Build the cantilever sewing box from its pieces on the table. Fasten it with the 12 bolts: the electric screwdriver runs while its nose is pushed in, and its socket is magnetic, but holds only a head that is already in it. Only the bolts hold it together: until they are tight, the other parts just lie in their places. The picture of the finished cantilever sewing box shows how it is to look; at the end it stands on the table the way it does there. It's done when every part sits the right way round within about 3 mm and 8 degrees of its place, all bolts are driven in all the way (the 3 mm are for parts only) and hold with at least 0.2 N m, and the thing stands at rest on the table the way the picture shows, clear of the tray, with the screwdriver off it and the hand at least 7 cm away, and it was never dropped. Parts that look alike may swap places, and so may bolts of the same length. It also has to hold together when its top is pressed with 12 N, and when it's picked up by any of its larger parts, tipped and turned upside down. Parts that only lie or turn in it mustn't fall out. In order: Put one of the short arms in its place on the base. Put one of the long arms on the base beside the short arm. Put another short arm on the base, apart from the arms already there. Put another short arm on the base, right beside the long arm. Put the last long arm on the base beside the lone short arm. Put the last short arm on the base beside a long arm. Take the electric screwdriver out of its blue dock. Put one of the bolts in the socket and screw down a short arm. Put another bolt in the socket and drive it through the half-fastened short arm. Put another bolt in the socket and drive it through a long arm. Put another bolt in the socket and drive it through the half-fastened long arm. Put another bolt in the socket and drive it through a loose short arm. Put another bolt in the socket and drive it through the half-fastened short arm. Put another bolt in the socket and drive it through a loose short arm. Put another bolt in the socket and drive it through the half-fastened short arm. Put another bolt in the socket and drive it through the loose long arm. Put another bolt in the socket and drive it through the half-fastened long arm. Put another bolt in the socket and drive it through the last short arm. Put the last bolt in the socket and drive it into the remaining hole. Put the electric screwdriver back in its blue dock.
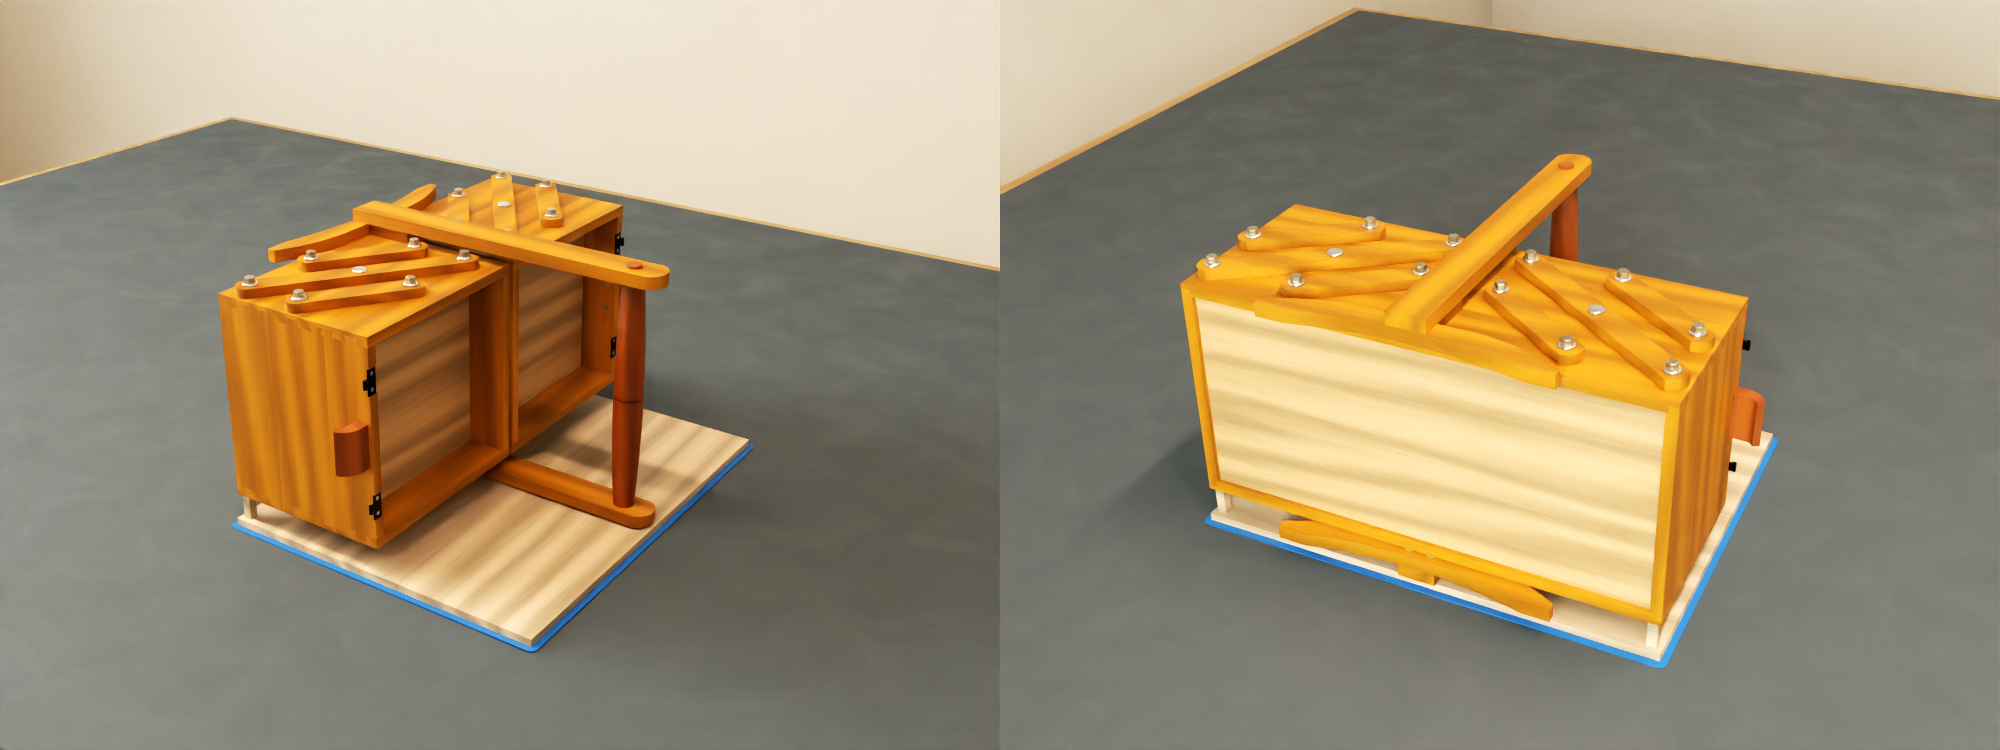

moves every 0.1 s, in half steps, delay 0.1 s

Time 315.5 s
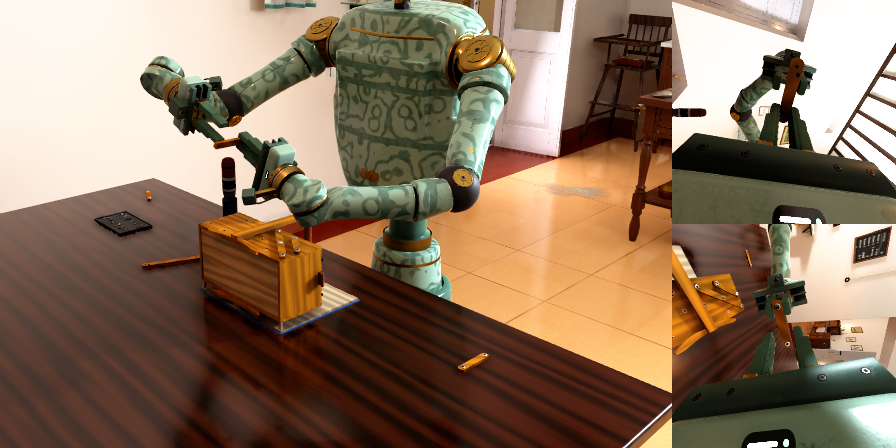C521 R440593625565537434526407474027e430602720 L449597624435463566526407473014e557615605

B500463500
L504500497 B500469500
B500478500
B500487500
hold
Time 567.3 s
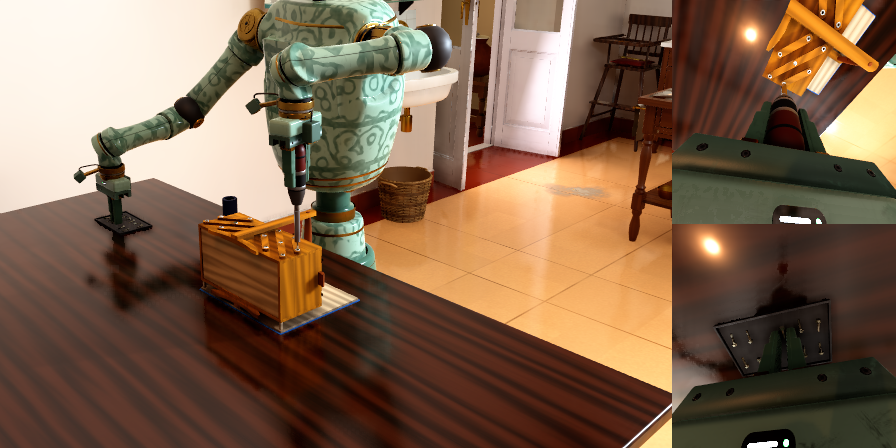C521 R350685740500600501432499573010e392623798 L480612602500600500550500587035e544552636

L499502502
L499502502
L499500502
hold
R501502503500500500491 L501498503
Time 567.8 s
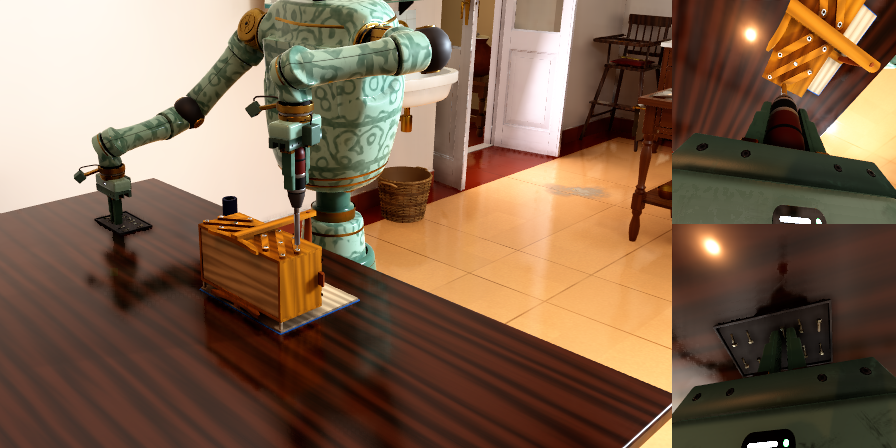C521 R350685740500600501432499573009e392623798 L479613602500600500550500587035e544553636

hold
L502498501
hold
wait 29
R501500503
R501496503 L499498502
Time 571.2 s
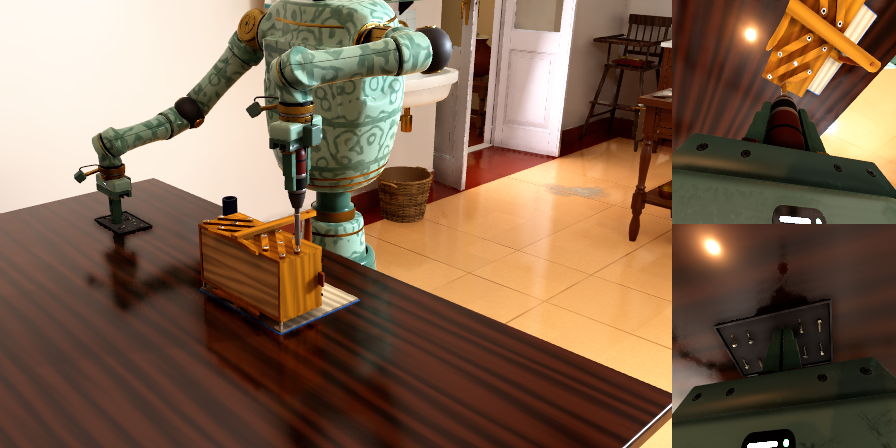C521 R350685740500600501432499573002e392623798 L480614602500600500550500587035e544553636

R501492503500502500500 L499500502
R501484498498504499500
R504480497499506497500
R507480495498512495500 L502498501
R513484491496522494500e505504494
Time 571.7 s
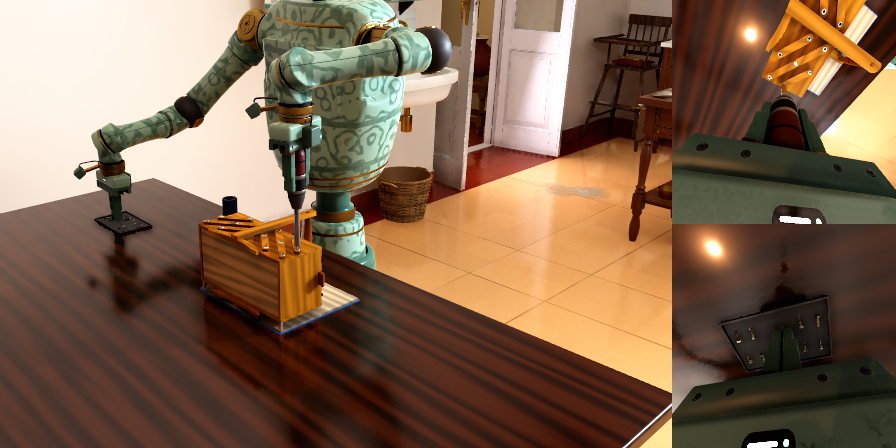C521 R351682740501600500435500576002e392623799 L479614602500600500550500587035e544553636

R518488486495530491500
R521492484495534491500 L501498503
R525492481495536491500
R525492481495536488500
R524492483495536487500
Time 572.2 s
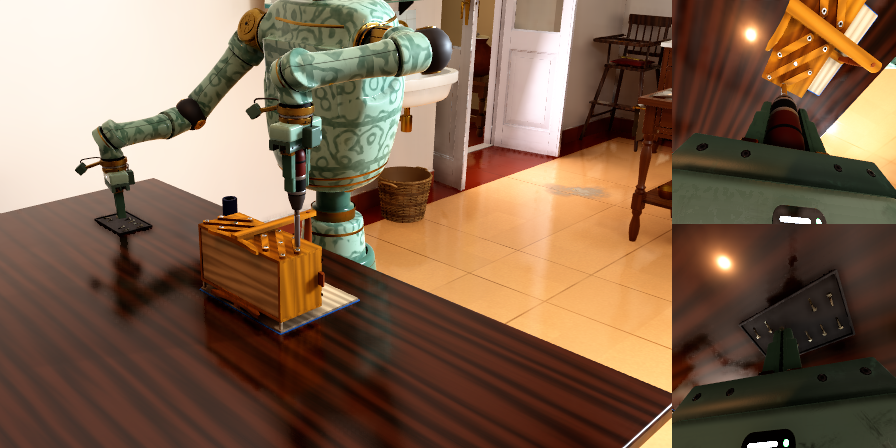C521 R356680735508600495459508591002e393624798 L479614602500600500550500587035e544553636

R522492482497536487500 L500498500
R522492482497536487500
R524492483497536487500
R524492483498536486500 L501498503
R525492481498536486500
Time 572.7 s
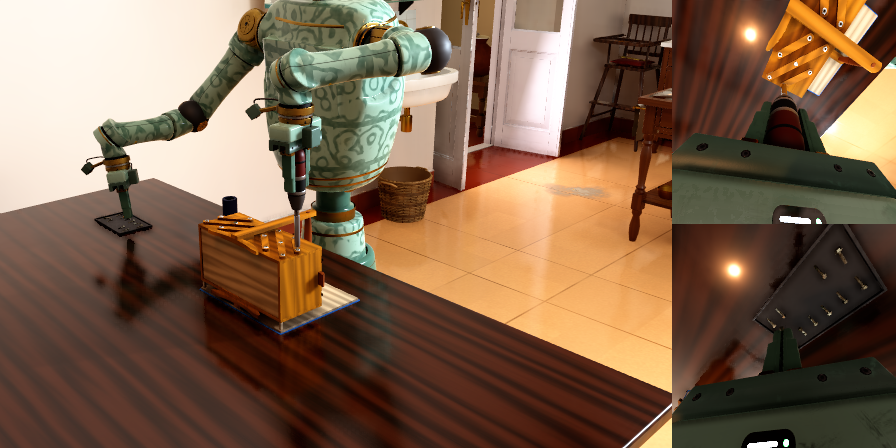C521 R362678730516598488492514599002e395625796 L479614602500600500550500587035e544553636

R522492482498536486500
R524492483499536484500e512510495
R524492483499536484500
R524492483502536483500 L500498500
R522492482502534483500
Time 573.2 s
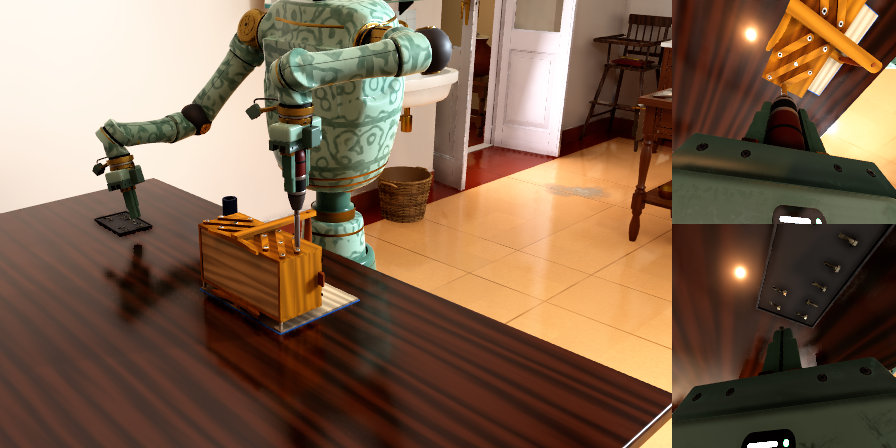C521 R367676726524595480527513595002e397627795 L479614602500600500550500587035e544553636

R523492480502534483500 L502500501
R525492481503534481500
R524492483504534482500 L501500503
R522492482505534480500
R522492482505534480500 L499500502
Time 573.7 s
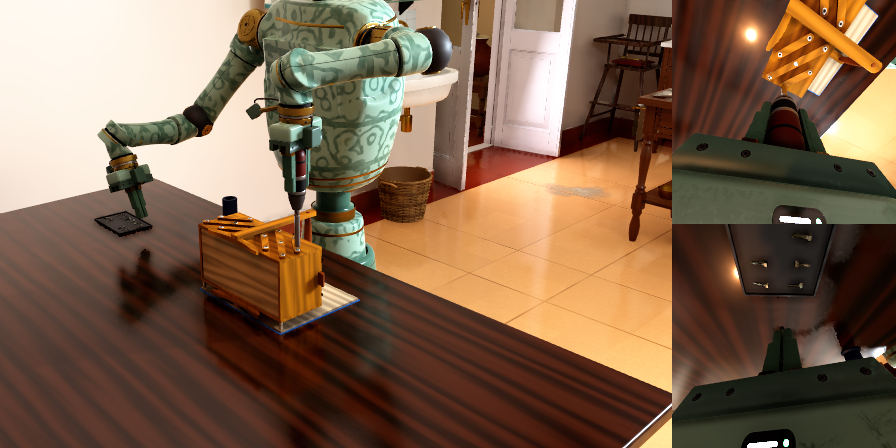C521 R373674721532591474556504582002e398628794 L479614602500600500550500587035e544553636

R522490482503532479500
R524490483505532480500e512508495 L500502500
R525492481505532480500
R522492482508532479500
R522492482506532478500 L500504500
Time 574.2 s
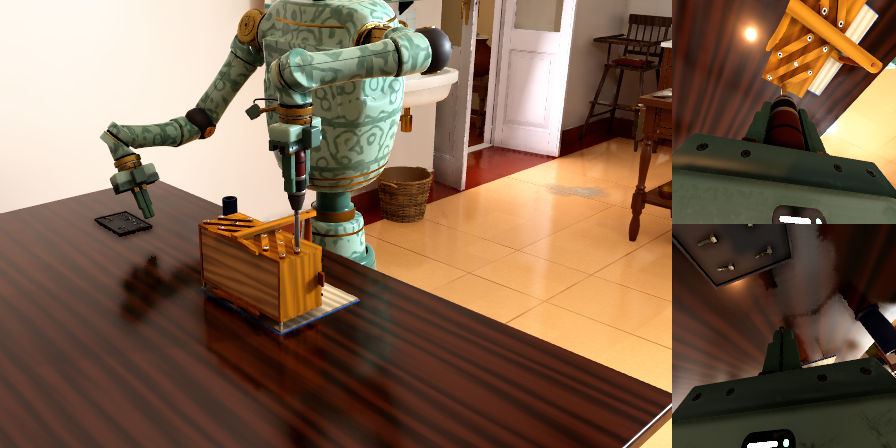C521 R379672716539586467578488562002e400629792 L479614602500600500550500587035e544553636

R522492482506532478500 L500508500
R524492483509530478500 L500510500
R524490483509530478500 L502510501
R523490480510530476500
R523492480510530476500 L500508500
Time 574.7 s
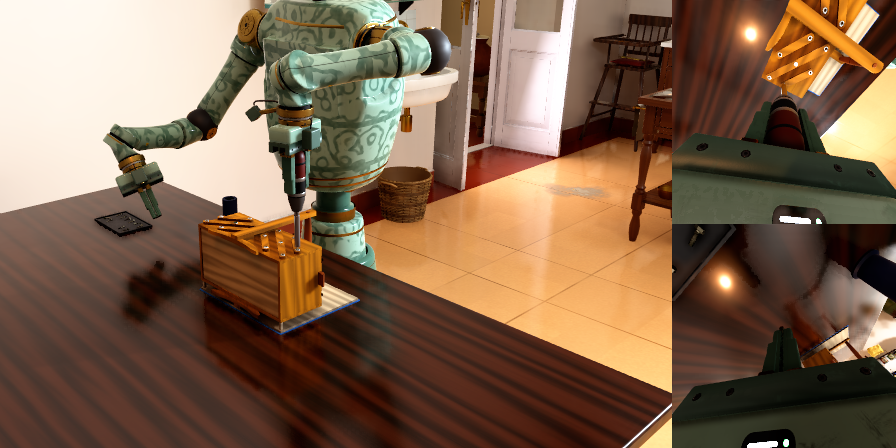C521 R385670711546580461587468536002e402630792 L479615602500600500550500587035e544554636

R523490480510528476500
R523492480510528476500
R523492480510528476500
R522492482511528474500e512506490
R522490482512526475500 L502508501
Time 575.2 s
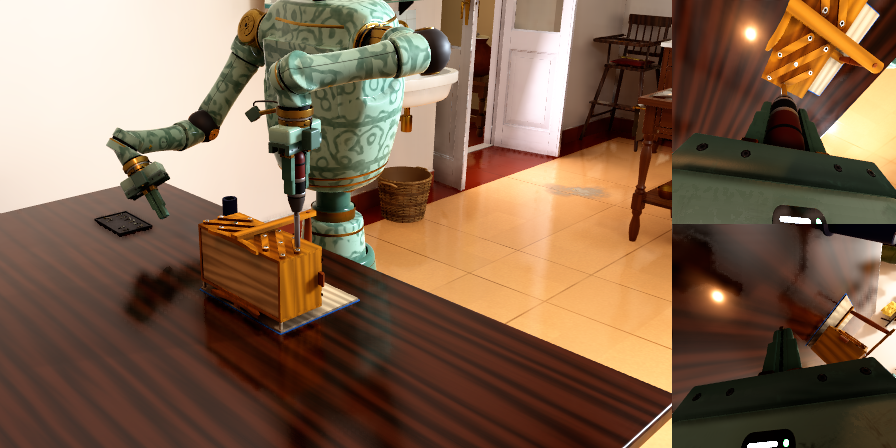C521 R391668706552573456584446510002e403631790 L479615602501600500550500587035e544554636

R522490482512526475500
R523490480513526473500
R522490482513524473500
R522490482513524473500
R522492482513524473500 L500508500
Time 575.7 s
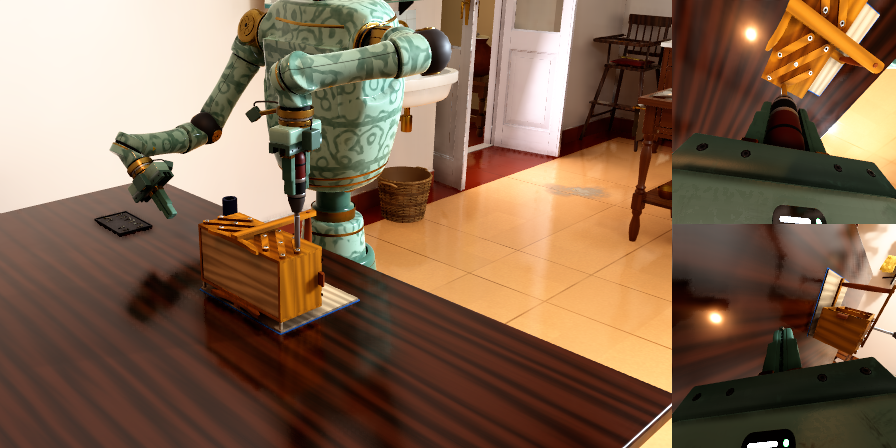C521 R396666702557566451568429484002e405632788 L479616602500600500550500587035e544554636

R522492482514524471500
R522492482514522471500
R522492482516522472500
R522490482516522472500
R522490482517520470500 L503508499
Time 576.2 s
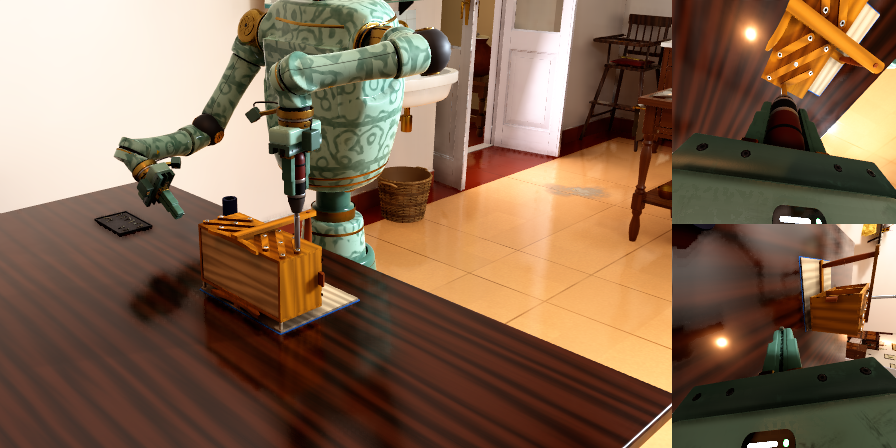C521 R402664697563557446540418459002e407633787 L479616602500600500550500587035e544554636

R521492484515520469500e512504490
R520490483517520470500
R522490482516518472500 L500508500
R522490482516518472500
R522492482517518470500
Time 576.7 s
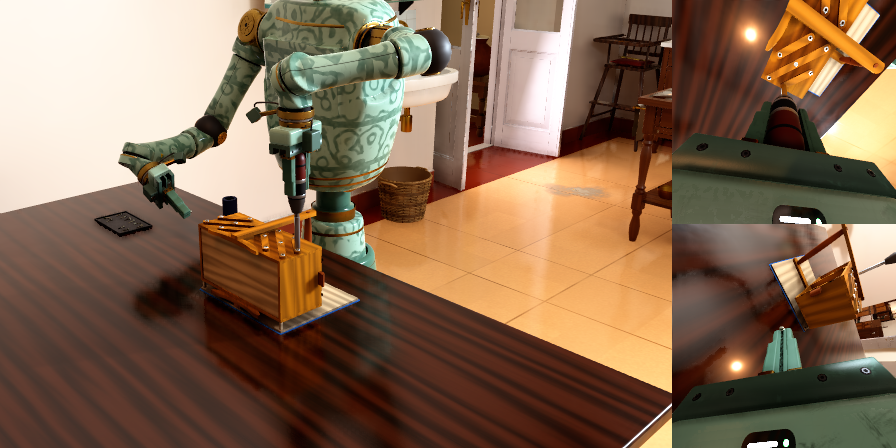C521 R408662692567548443509418443002e410633785 L479616602500600500550500587035e544554636

R522490482518518469500
R522490482518516469500
R522490482518514469500
R520490481518514469500e513504486
R522490482519514469500
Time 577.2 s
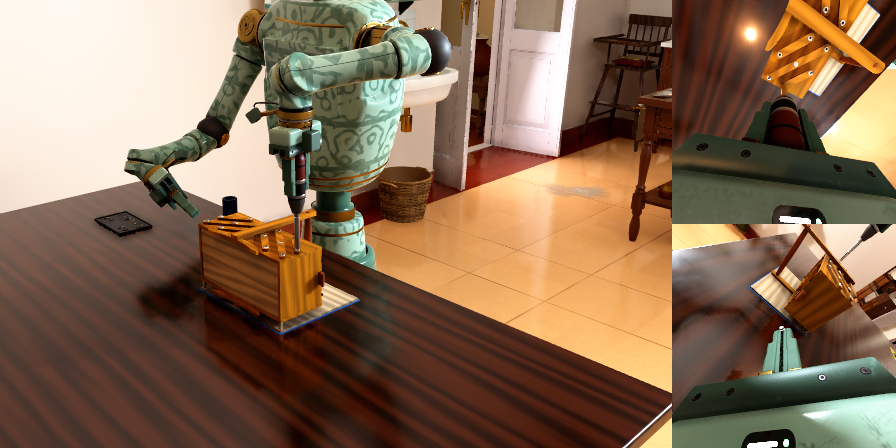C521 R413660688570539440481429432002e411634783 L479616602500600500550500587035e544554636

R524492483519512469500 L500508500
R522490482519512469500
R520490481518512469500
R520490481519510467500
R520490481520510468500
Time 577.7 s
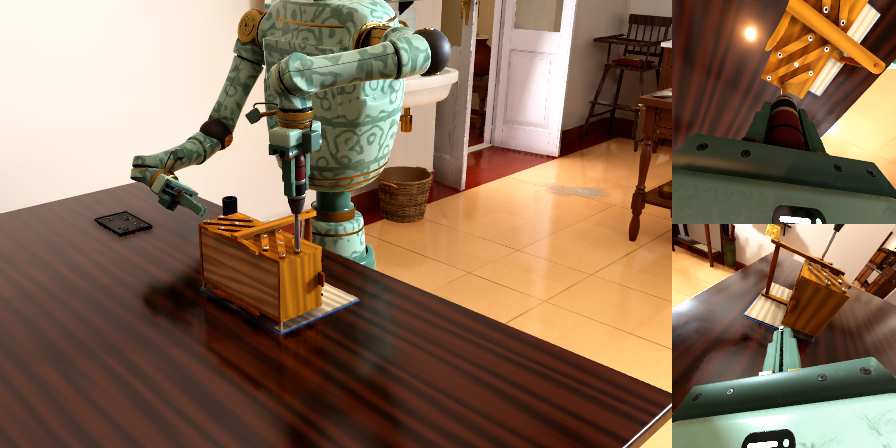C521 R419658684573529438456451425002e414634780 L479616602500600500550500587035e544554636

R520490483520510468500
R521490484520508468500 L502508501
R521490484520508468500
R521490484519506469500
R519492485516506472500 L501508498
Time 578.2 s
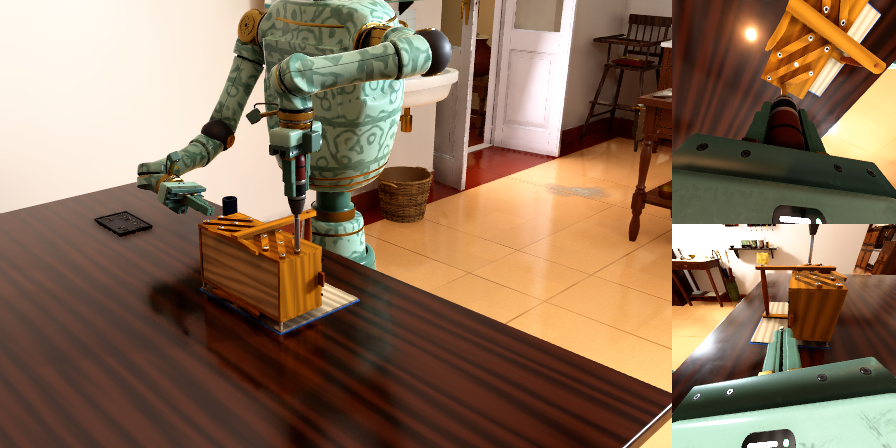C521 R425655679575518437439484423002e416634777 L479617602500600500550500587035e544554636

R515494487514504476500
R511496492511504483500
R505496494507502490500
hold
R501498498
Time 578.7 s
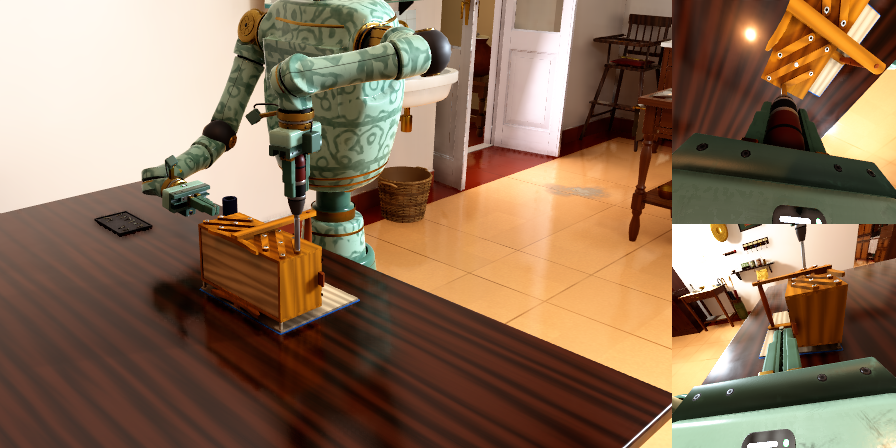C521 R428654677576513436436499424002e417634776 L479617602500600500549500587035e544554636

hold
hold
L502504501
hold
L502504501
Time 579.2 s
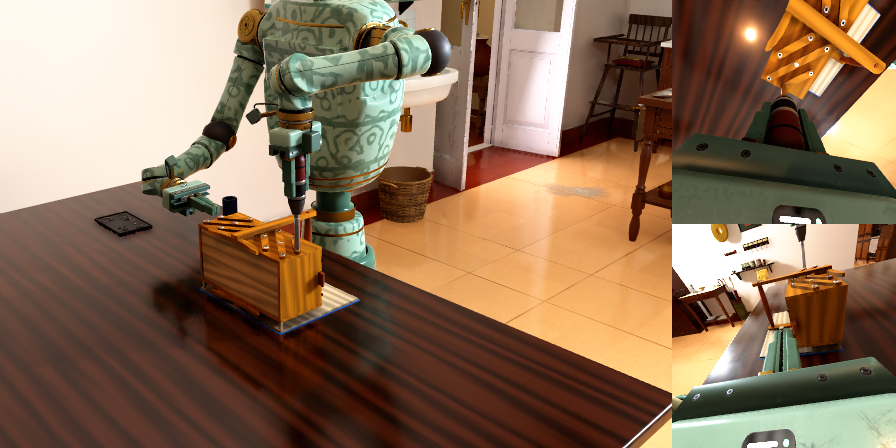C521 R428654677576513436436499424002e417634776 L479617602500600500550500587035e544554636

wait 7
L500504500
L502500501
L502498501
L502502501
L500506500
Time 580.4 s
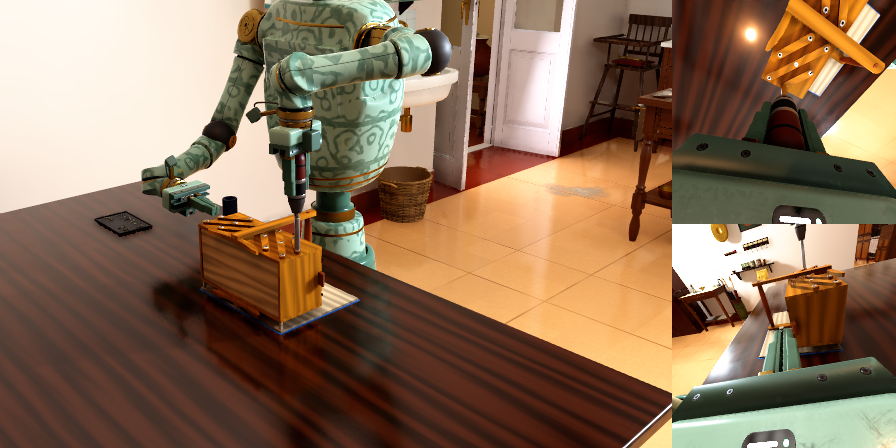C521 R428654677576513436436499424002e417634776 L479616602500600500550500587035e544554636

L500510500
L500510500
hold
hold
hold
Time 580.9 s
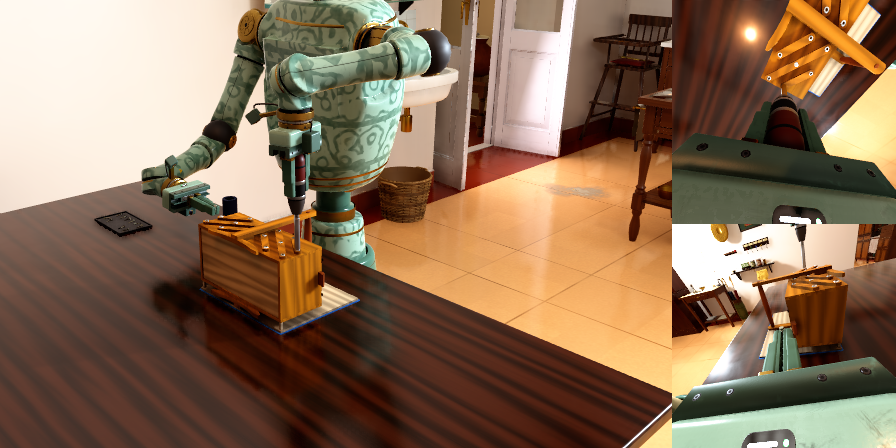C521 R428654677576513436436499424002e417634776 L479617602500600500550500587035e544554636

hold
hold
hold
hold
hold
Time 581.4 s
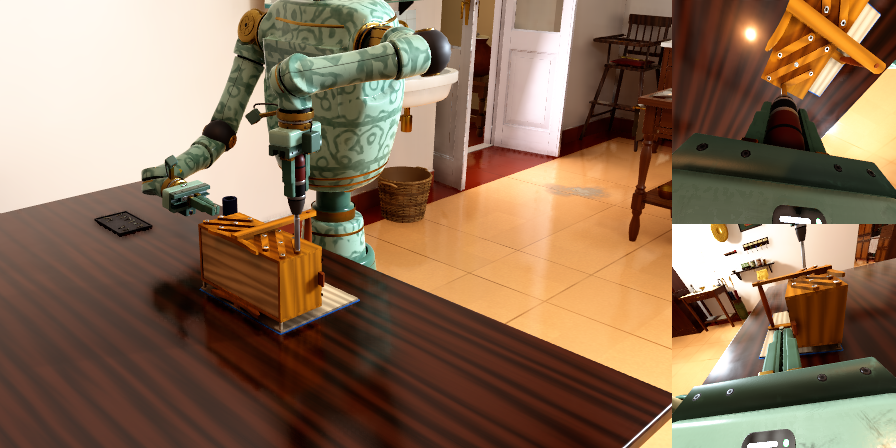C521 R428654677576513436436499424002e417634776 L479617602500600500550500587035e544554636

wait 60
L501504498
L500500500
L502494501
L502486501
L498476504
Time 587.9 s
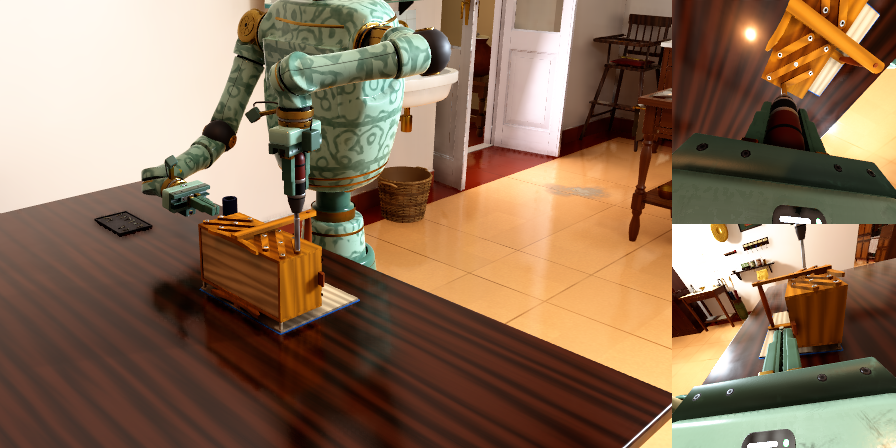C521 R428654677576513436436499424002e417634776 L479616602500600500550500586035e544554636

L492464512
L482458527
L473458540
L462460555
L452462566
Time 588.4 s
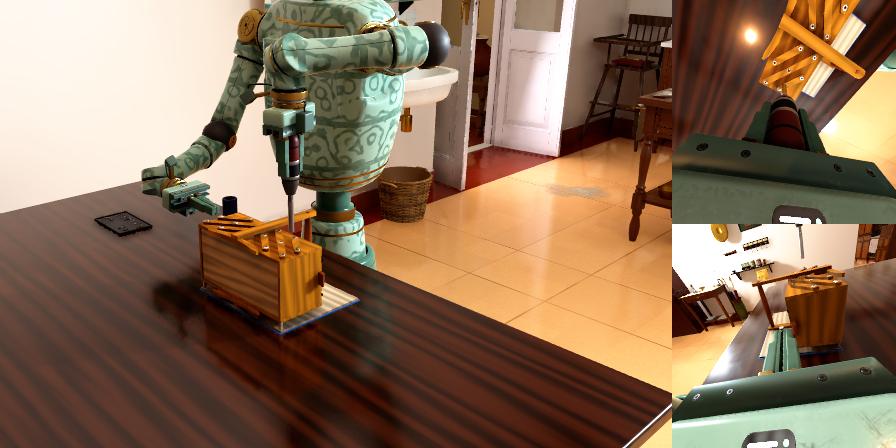C521 R428654677576513436436499424002e417634776 L475607608500600500550500587035e543551636

L447470576
L444476582
L445486584
L442490585
L442494585
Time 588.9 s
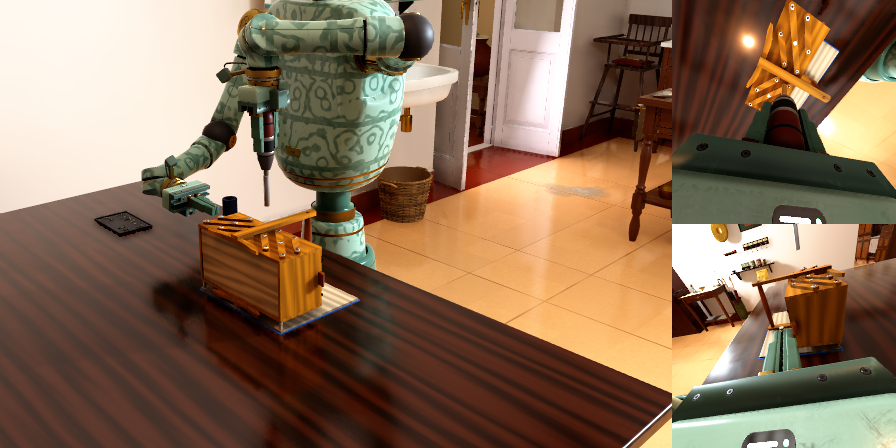C521 R428654677576513436436499424002e417634776 L461602628500600500550500587035e535547636

L442496587
L439498588
L440500586
L442504585
L442510585
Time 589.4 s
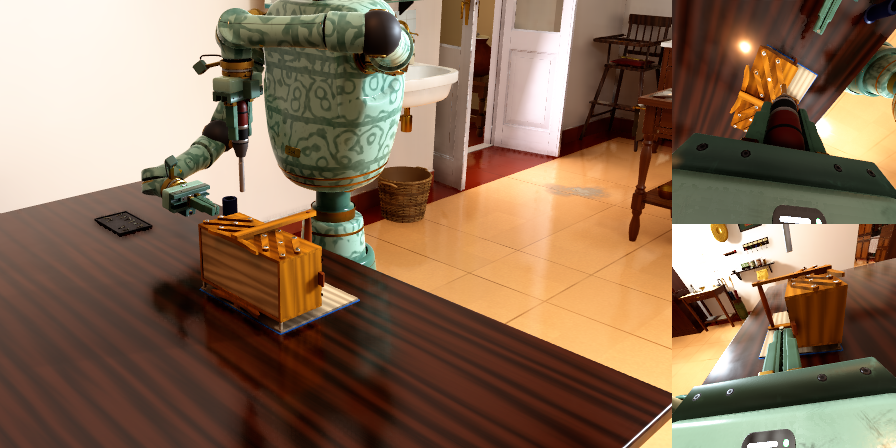C521 R428654677576513436436499424002e417634776 L446602650500600500550500587035e519546637

L443520584
L446526578
L453530568
L461528557
L471522541
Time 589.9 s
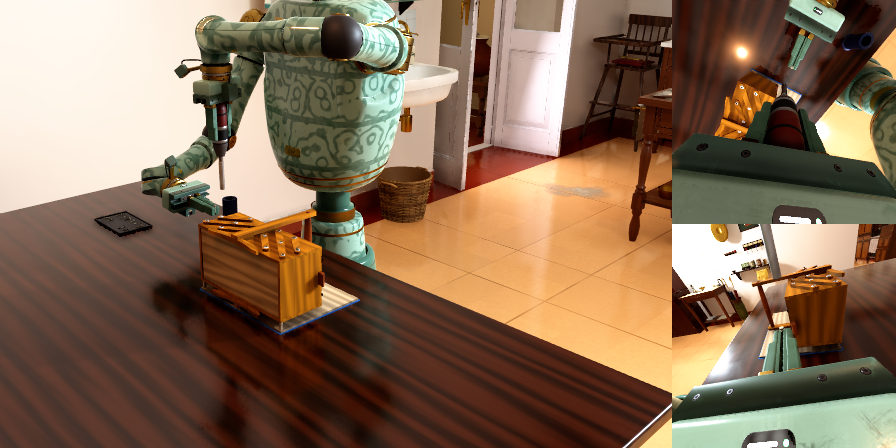C521 R428654677576513436436499424002e417634776 L431609671500600500550500587035e498549642

L481514529
L491506513
L497500505
hold
hold
hold
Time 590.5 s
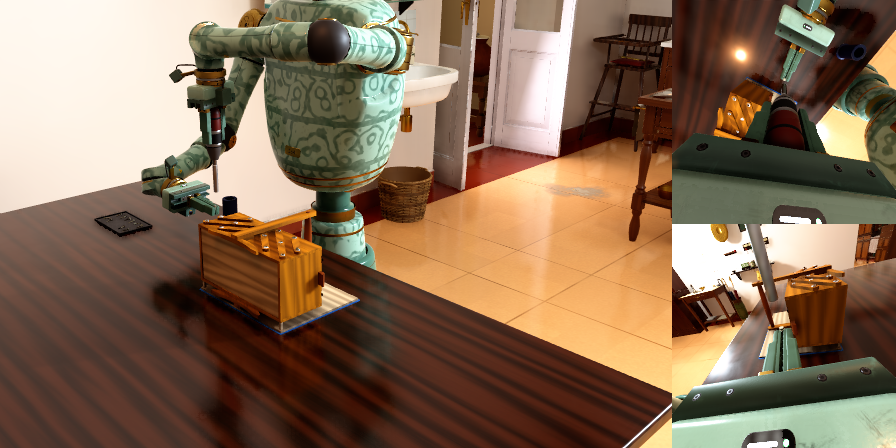C521 R428654677576513436436499424002e417634776 L428611675500600500550500587035e494551644

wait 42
R502498501
R502496501
R503492499
R503486499
R504482500
R504480500
R505480498e504502500
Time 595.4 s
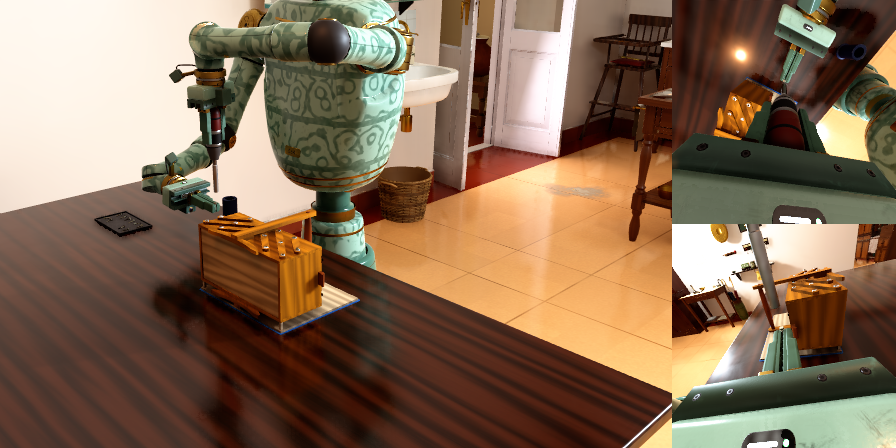C521 R428652676576513436435499424002e416634776 L428611675500600500550500587035e494551644

R504480497
R503484499
R502488501
R502490501
R500490500
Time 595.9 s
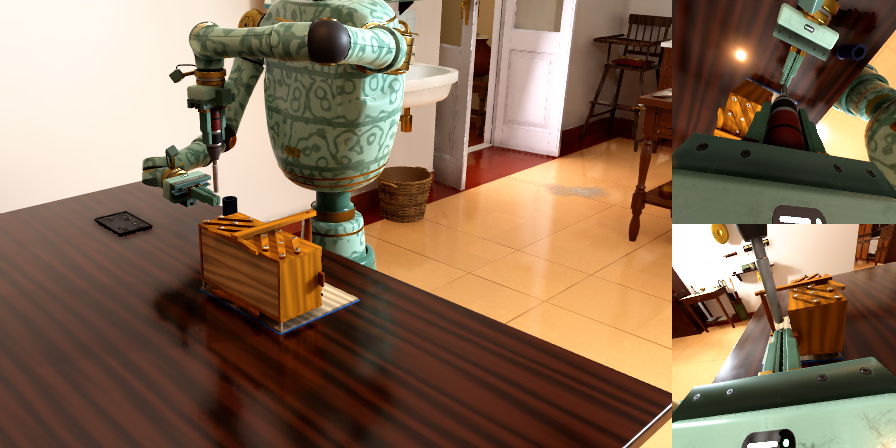C521 R429647676576513436436499424002e417635776 L428611675500600500550500587035e494551644

R500492500
R502492501
R502492501
R502492501
R500492500
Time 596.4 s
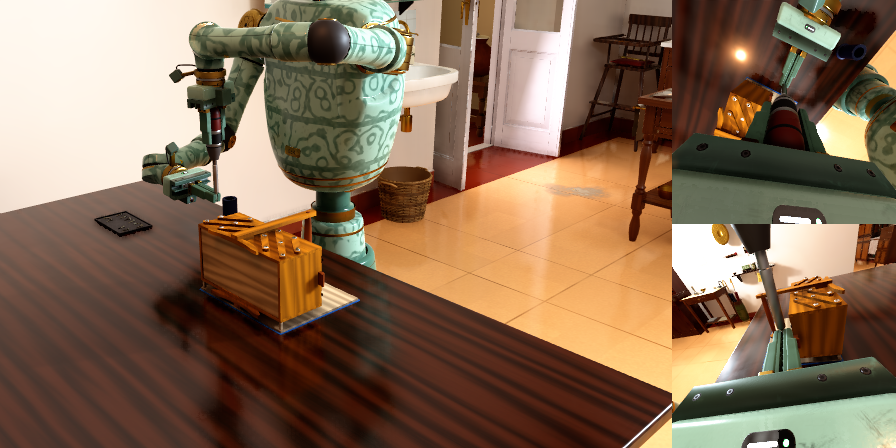C521 R429645676576513436436499424002e416634777 L428611675500600500550500587035e494551644

R500492500
R500490500
R502488501
R500488500
R500488500
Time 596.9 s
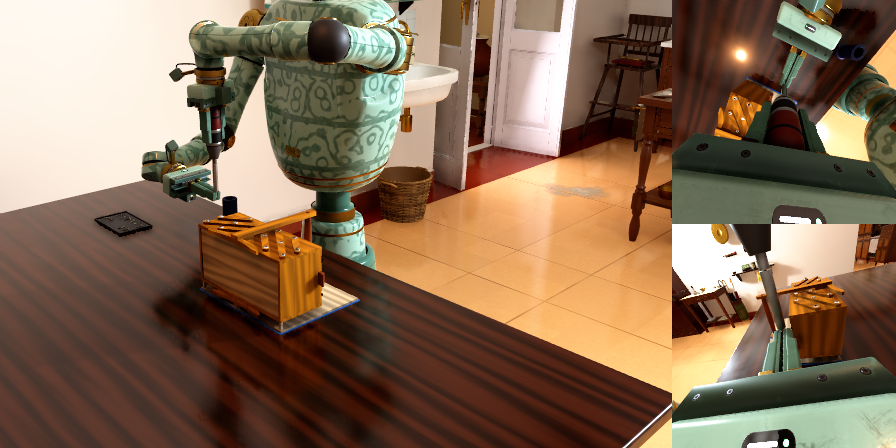C521 R429644676576514436436499424002e416634777 L428611675500600500550500587035e494550644

hold
R502490501
hold
hold
R502496501499500497500
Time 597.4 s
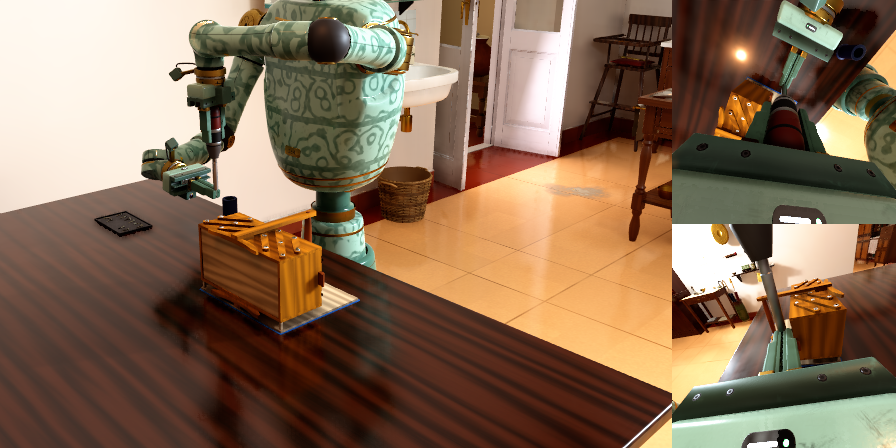C521 R429643676576513436435499424001e415634777 L428610675500600500550500587035e494550644

R502498501
R502502501
R500502500
R500502500
R502502501
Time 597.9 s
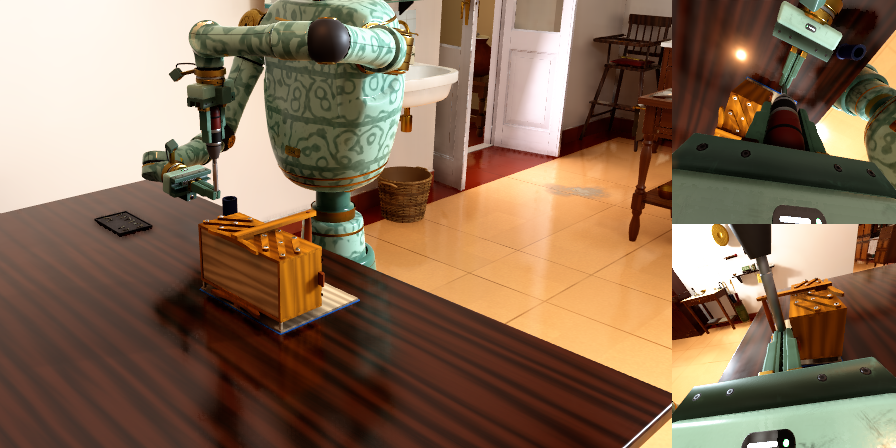C521 R429644676576513436435499424002e416634777 L428611675500600500550500587035e494550644

hold
hold
hold
hold
hold
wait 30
